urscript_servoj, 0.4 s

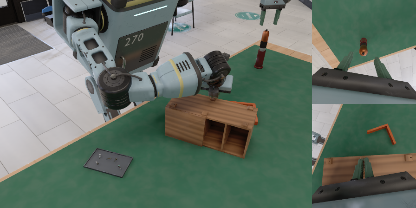R joints 93 19 -75 89 97 -77 -55, 454 38 171, -26 48 -84, 87 49 1, 6. L joints 118 101 -87 93 90 -99 -43, 313 656 254, 0 0 -100, -57 -82 0, 62. Torso joints 442. Base. Camera 945 -726 752, -59 56 -58, 69 72 -1
servoj([1.6164, 0.3263, -1.3098, 1.5500, 1.6985, -1.3483, -0.9559]) # right
rq_move(241) # right
servoj([2.0578, 1.7691, -1.5129, 1.6314, 1.5627, -1.7239, -0.7483]) # left
rq_move(111) # left
set_torso([0.442])
set_base([0.000, 0.000, 0.0000])

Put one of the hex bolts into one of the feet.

servoj([1.6062, 0.3264, -1.3138, 1.5462, 1.6906, -1.3412, -0.9629]) # right
rq_move(254) # right
